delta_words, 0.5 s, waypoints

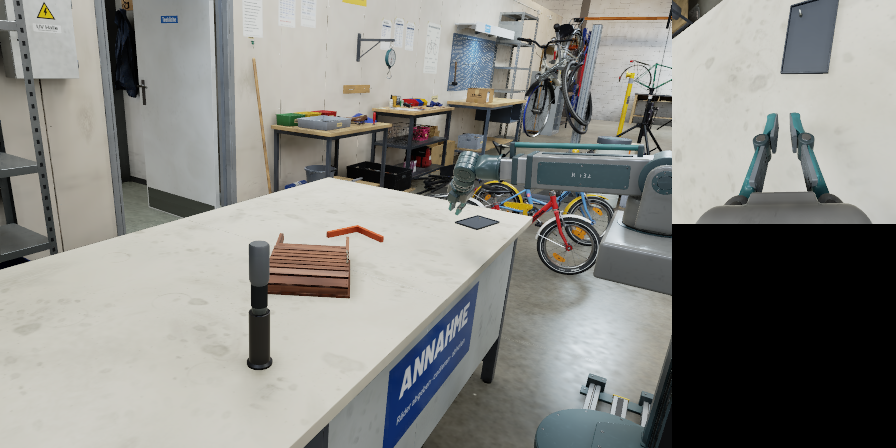R 426 451 1598, 9 76 65, 73 39 -56, 15. Base. Camera 540, 1 31 95, 100 -4 0

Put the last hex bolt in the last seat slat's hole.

R right 131 down 29 away 158 tipaway 1 ccw 5 tipright 27 open 1
